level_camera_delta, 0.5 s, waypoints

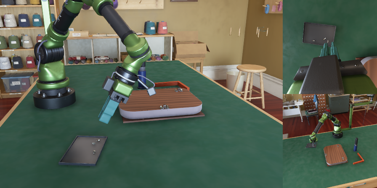R -112 300 693, -48 87 -11, -23 0 97, 12. Camera 375, 0 32 95, 100 1 0

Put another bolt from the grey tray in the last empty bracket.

R481534484498514511500
